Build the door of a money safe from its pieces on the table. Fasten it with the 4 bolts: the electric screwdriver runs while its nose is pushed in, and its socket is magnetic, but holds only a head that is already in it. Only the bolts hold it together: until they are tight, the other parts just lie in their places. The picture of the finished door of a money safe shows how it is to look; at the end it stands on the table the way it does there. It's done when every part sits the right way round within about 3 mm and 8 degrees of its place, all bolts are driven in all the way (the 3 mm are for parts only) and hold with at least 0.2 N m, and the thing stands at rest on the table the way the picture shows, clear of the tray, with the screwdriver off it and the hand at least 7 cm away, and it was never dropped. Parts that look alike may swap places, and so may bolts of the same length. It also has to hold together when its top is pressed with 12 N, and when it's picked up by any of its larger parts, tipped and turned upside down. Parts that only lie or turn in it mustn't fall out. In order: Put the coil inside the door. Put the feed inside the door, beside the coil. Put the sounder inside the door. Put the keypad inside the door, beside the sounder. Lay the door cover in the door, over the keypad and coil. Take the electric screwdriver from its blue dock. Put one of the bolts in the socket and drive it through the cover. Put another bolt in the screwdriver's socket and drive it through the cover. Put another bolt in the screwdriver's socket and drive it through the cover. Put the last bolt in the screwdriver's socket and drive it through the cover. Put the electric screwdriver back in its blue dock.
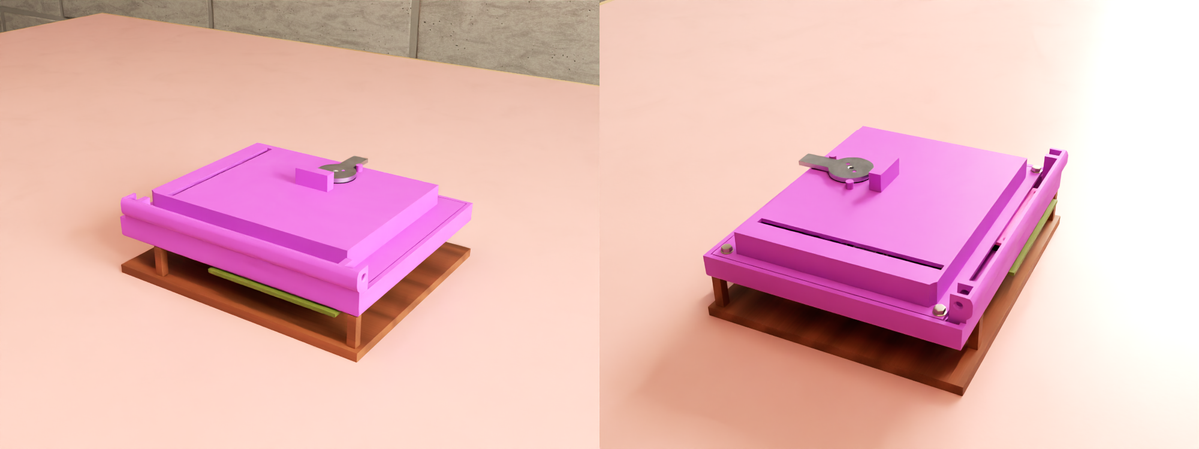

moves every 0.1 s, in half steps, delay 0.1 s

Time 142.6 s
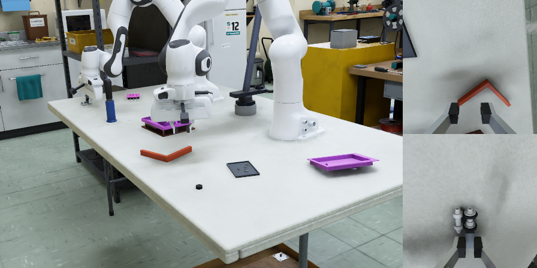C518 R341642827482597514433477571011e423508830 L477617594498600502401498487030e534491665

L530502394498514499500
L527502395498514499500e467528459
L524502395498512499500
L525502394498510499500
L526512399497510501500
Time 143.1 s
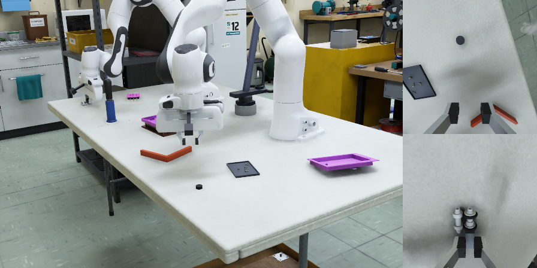C518 R341642827482597514433477571011e423508830 L485617565500600501400500500030e526498654

L525534410497510501500e468546445
L519554430498510499500
L512564458498508499500
R500500500 L504558482
L499540497
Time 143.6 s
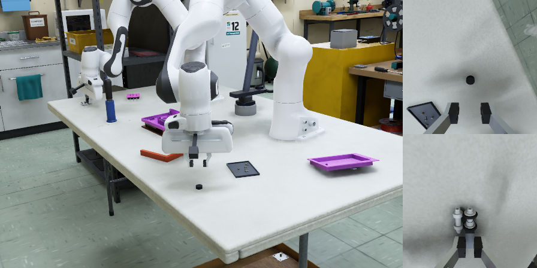C518 R341642827482597514433477571011e423508830 L490629547501600501400501509030e518509639

L497520501499500502500
L498508499
hold
L499502502
hold
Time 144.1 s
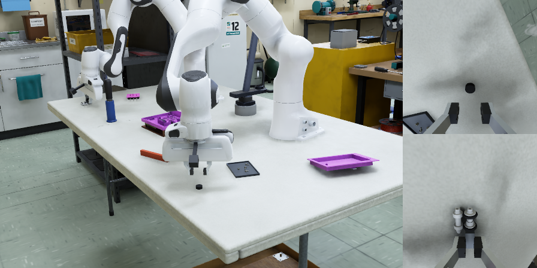C518 R341642827482597514433477571011e423508830 L490633546500600500400500509030e517512637

hold
hold
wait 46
R500488500
R500470500
R499442497
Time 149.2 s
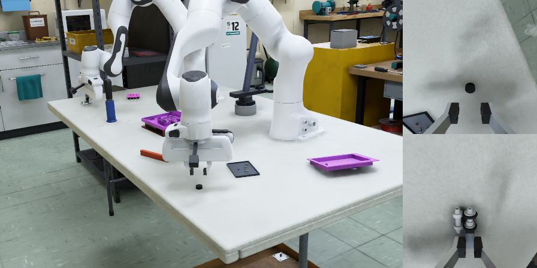C518 R341640827482597514433477571011e423508830 L490633547500600500400500509030e517512637

R503422495499502497500
R516408482
R532404466499502497500
R550416449499502497500
R565436436498502496500
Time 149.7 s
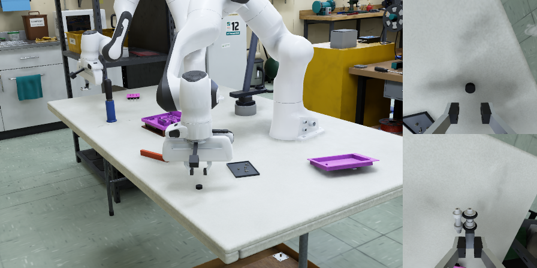C518 R346618821483598514434478572011e437495829 L490633547500600500400500509030e517512637

R576460429498502496500
R579474424498502496500
R581482421498502496500
R579480420498502496500
R579480417498502496500
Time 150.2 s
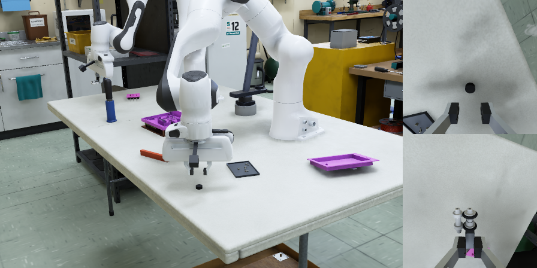C518 R366609802485598512435481574011e455485819 L490633547500600500400500509030e517512637

R579480417497502493500
R580480418497502493500
R579478420498502496500
R578480421498502496500
R578482421496502495500
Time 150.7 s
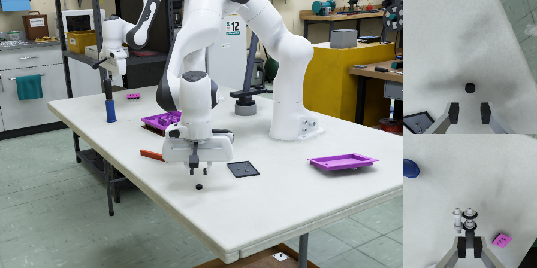C518 R387604781488599510437485576011e474481810 L490633547500600500400500509030e517512637

R579486420496502495500
R579488420498502496500
R580494418498502496500e546504493
R580500418496502495500
R580504418496502495500
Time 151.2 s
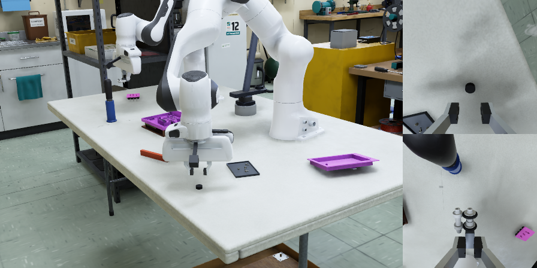C518 R408601760492599508438489578011e490480807 L490633547500600500400500509030e517512637

R579508420496502495500
R579514420495502497500
R577518420496502495500e494502487
R577520420
R577522420495502497500
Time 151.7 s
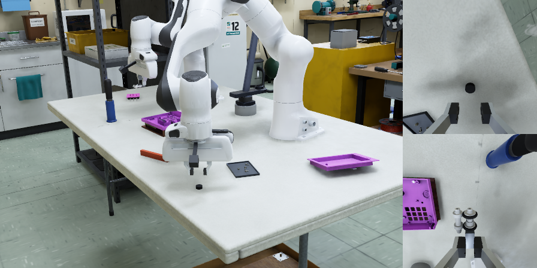C518 R428604739495600505440493580011e493481806 L490633547500600500400500509030e517512637

R579522420495502497500
R581522421496502495500
R580522418495500497500
R578522419495500497500
R576522418496502495500
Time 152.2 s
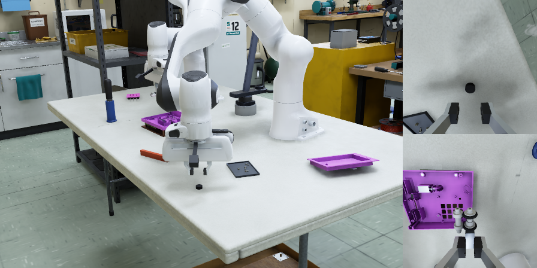C518 R449610719497600503441495581011e482482801 L490633547500600500400500509030e517512637

R576522418494502494500
R575530419
R572540424495500497500
R554554446
R532560470
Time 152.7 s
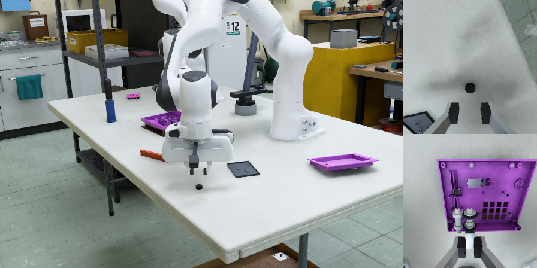C518 R469618699500600501443499582011e459490788 L490633547500600500400500509030e517512637

R513550487
R503532495 L500500500
R499516497497502501500
R500510500
R500506500
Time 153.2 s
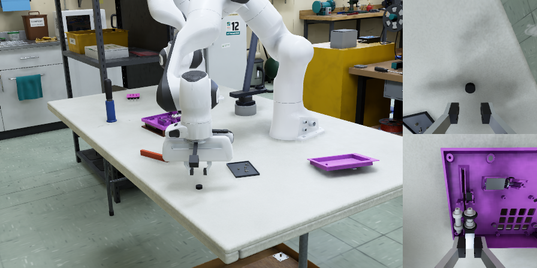C518 R471627696500600500443500582011e454497779 L490633547500600500400500509030e517512637

hold
R500500500
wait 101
R500502500
R500504500502498501500
R500504500
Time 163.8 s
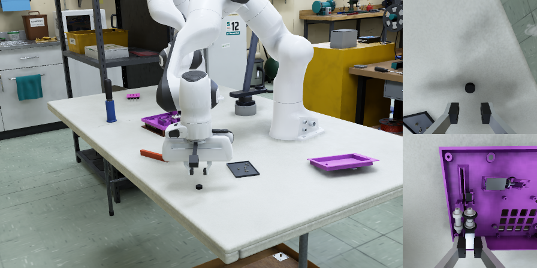C518 R471628696500600500443500582011e454497778 L489633547500600500400500509030e517512637

R500504500
R499504502
R499504502
R502504501
R500504500
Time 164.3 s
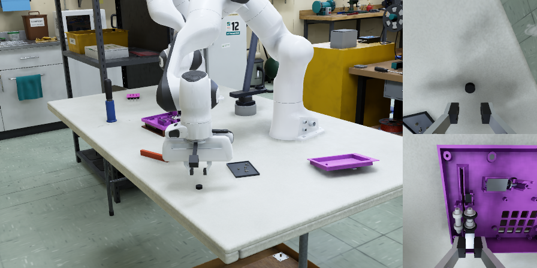C518 R471629696499600501442499582011e453498778 L489633547500600500400500509030e517512637

R498504499
R497504501
R501502503
hold
R502500501
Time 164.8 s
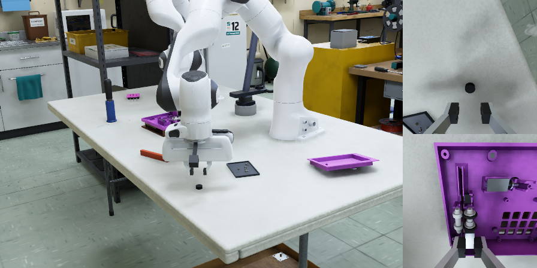C518 R471630697499600501443499582011e453499777 L489633547500600500400500509030e517512637

hold
R501500498
R499500497
R498502499
hold
R499500502
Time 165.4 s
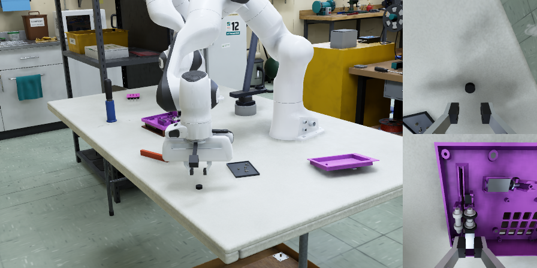C518 R471631696499600501443499582011e453499777 L489633547500600500400500509030e517512637

hold
R502502501
R502504501
R502508501
R500508500
R500506500
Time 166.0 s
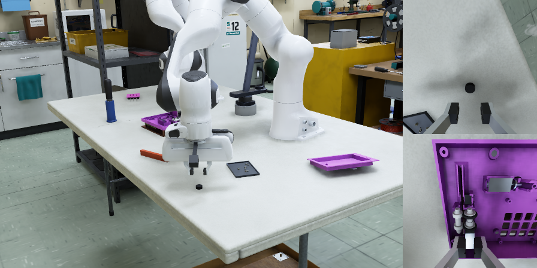C518 R471632697499600501443499582011e453499776 L489633547500600500400500509030e517512637

R498502499
hold
R500500500
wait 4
R500500500500500500514
R500500500500500500507
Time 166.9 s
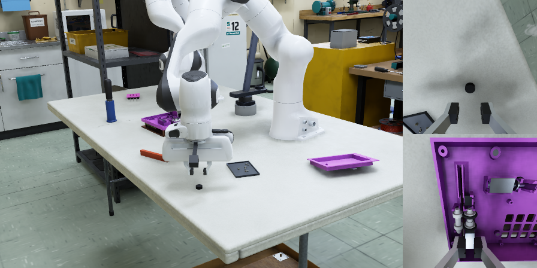C518 R471632697499600501443499582011e452500776 L489633547500600500400500509030e517512637

hold
hold
hold
hold
hold
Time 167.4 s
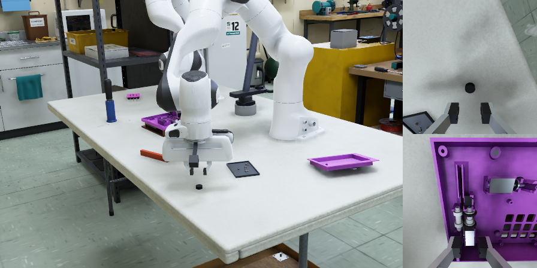C518 R471632697499600501443499582017e452500776 L489633547500600500400500509030e517512637

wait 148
R500498500 L500502500
R500484500 L500514500e491512499
R500466500 L501526498
R499444502500502500500 L500536500
R492432509500506500500 L500536500
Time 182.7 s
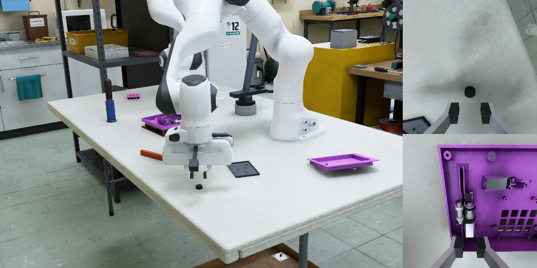C518 R471627697499600500443499582018e454498778 L490637547500600500400500509030e515514637

R472440534500514500500 L499532502
R451462561501522498540 L501522498
R437482576501526498540 L498514499
R431496582503528499540 L500508500500500500470
R430500584502530501540
